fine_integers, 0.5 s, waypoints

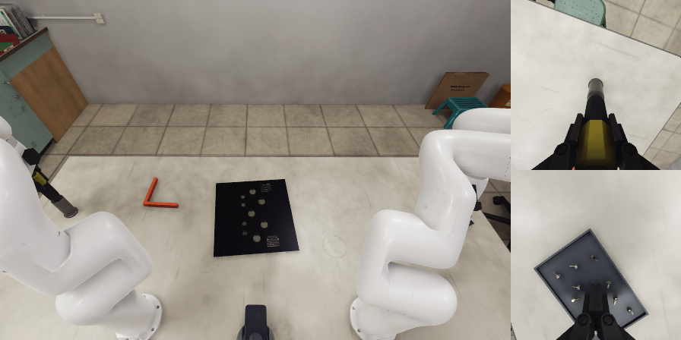R 423 -719 33, -24 6 -97, 24 97 0, 0. L 407 701 190, 0 0 -100, 95 31 0, 33. Camera -82 0 806, 66 0 -75, 0 -100 0
42283,-71879,3313,-3435,-28741,-420,0,40726,70054,18962,-18508,-25374,-25,3289

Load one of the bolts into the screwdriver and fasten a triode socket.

42366,-71744,3813,-3436,-28741,-420,1400,40730,70051,18936,-18508,-25381,-50,13
